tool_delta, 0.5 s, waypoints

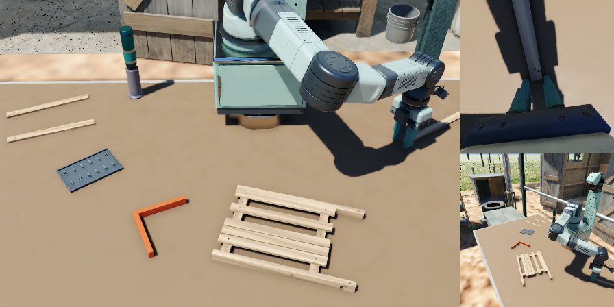R 472 895 1046, 0 100 0, 54 0 -84, 28. Camera 915, 0 67 74, 100 0 0

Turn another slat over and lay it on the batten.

R500500507500500500500
